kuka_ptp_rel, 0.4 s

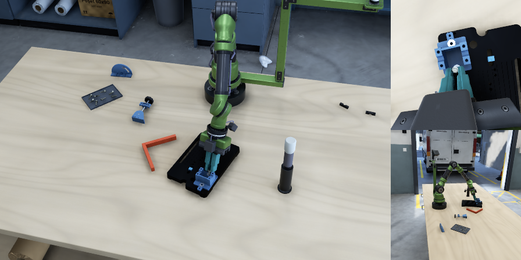R joints -15 26 -6 115 -24 23 38, 452 50 58, 36 -9 -93, -29 -96 -3, 11. Camera 1487 334 1287, -68 -22 -70, -26 97 -5

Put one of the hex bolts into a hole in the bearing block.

PTP_REL {A1 1.70, A2 -0.26, A3 1.12, A4 0.83, A5 1.54, A6 -1.94, A7 -0.73}
GRIP(0.0)
